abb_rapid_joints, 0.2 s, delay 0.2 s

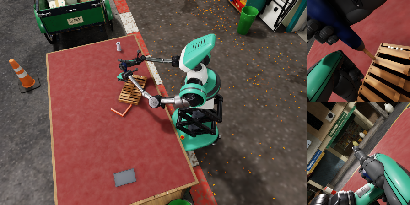R joints 48 22 -26 83 92 -28 37, 685 -39 218, 14 99 4, 99 -14 1, 0, tips 67 95 80, 22 48 83, 5 43 81, -12 40 75, -29 47 77. L joints 73 3 -46 58 42 -67 -1, 681 -36 63, 0 0 -100, -79 61 0, 0, tips 21 -44 81, 17 -48 125, 7 -43 74, -10 -40 66, -22 -39 59. Torso joints 176. Base. Camera 129 1146 1579, 13 -55 -83, -98 -21 -2
T_ROB_R: MoveAbsJ [47.8,22.3,-25.6,83.5,92.3,-27.8,36.5], vmax, fine, tool0;
T_ROB_R: g_MoveTo 0.0;
T_ROB_R: Set_thumb [66.5,94.6,79.7];
T_ROB_R: Set_index [21.6,47.9,83.2];
T_ROB_R: Set_middle [4.7,43.1,80.6];
T_ROB_R: Set_ring [-11.5,39.9,74.5];
T_ROB_R: Set_little [-28.8,47.4,77.3];
T_ROB_L: MoveAbsJ [72.7,3.3,-45.6,58.1,42.1,-66.8,-1.3], vmax, fine, tool0;
T_ROB_L: g_MoveTo 0.0;
T_ROB_L: Set_thumb [20.5,-44.2,80.5];
T_ROB_L: Set_index [17.2,-47.9,124.6];
T_ROB_L: Set_middle [6.7,-43.2,74.2];
T_ROB_L: Set_ring [-10.0,-40.0,66.0];
T_ROB_L: Set_little [-22.1,-39.1,59.3];
Set_torso [175.6];
Set_base [0.0,0.0,0.0];

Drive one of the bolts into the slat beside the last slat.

T_ROB_R: MoveAbsJ [47.5,21.9,-25.4,83.1,92.9,-27.8,35.8], vmax, fine, tool0;
T_ROB_R: Set_thumb [64.6,96.0,80.0];
T_ROB_R: Set_index [21.7,47.4,78.5];
T_ROB_R: Set_middle [4.7,43.7,75.1];
T_ROB_R: Set_ring [-11.5,40.4,70.9];
T_ROB_R: Set_little [-28.8,46.8,76.4];
T_ROB_L: MoveAbsJ [72.8,3.2,-45.6,57.9,42.2,-66.8,-1.4], vmax, fine, tool0;
T_ROB_L: g_MoveTo 0.2;
T_ROB_L: Set_thumb [20.5,-44.3,80.3];
T_ROB_L: Set_index [17.0,-48.6,124.7];
T_ROB_L: Set_middle [6.7,-43.2,74.3];
T_ROB_L: Set_ring [-10.0,-40.0,66.1];
T_ROB_L: Set_little [-21.6,-39.1,59.6];
Set_base [0.0,0.1,0.0];
